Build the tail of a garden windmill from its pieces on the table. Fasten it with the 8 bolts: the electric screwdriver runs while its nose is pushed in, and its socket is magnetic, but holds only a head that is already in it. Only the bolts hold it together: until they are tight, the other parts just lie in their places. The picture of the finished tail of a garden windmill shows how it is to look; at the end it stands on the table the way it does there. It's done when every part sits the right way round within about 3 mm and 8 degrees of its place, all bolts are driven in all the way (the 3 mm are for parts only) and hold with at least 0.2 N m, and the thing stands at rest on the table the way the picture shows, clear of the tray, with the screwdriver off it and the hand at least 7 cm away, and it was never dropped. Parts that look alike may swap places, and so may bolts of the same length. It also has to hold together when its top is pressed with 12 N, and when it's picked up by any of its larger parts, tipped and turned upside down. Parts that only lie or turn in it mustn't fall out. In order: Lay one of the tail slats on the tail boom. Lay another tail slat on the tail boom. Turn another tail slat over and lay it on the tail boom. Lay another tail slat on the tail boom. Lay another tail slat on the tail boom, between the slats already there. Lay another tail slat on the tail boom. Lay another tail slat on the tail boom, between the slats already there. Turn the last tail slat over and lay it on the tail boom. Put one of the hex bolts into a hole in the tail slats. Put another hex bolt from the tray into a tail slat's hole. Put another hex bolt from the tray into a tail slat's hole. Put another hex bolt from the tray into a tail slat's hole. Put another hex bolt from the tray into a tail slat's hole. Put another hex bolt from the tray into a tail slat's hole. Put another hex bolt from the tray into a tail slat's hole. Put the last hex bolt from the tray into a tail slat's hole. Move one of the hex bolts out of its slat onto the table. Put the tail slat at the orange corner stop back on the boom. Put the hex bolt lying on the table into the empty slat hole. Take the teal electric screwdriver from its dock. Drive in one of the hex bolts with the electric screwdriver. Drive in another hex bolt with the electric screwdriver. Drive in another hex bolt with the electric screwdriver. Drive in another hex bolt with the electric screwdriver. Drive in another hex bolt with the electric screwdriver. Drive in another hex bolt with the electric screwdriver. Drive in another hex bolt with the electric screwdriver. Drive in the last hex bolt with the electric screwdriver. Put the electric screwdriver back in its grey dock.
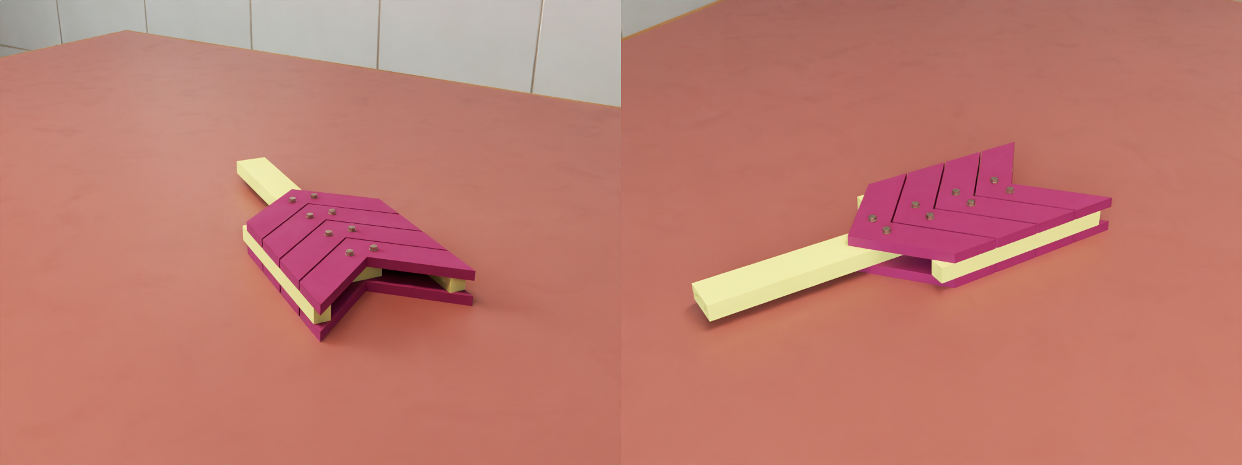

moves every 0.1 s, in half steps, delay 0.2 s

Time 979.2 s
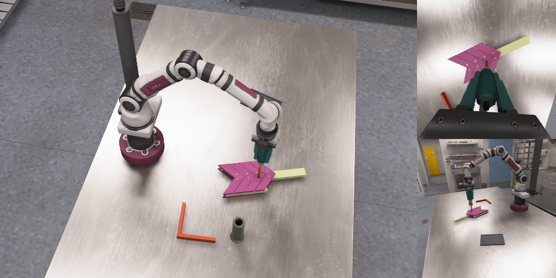C554 R553842480500600500592499462030

hold
hold
hold
hold
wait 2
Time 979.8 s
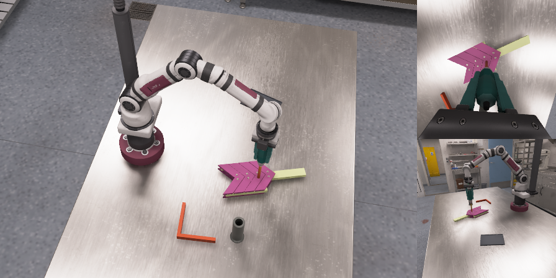C554 R553842480500600500592499462030

hold
hold
hold
hold
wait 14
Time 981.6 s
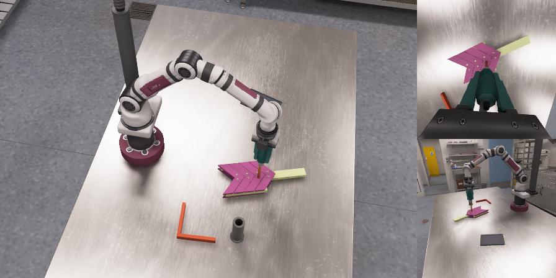C554 R553842480500600500592499462030

R498502501
R496498501499500496500
R493500501499500493500
R489502499501502489500
R483502498502502486500
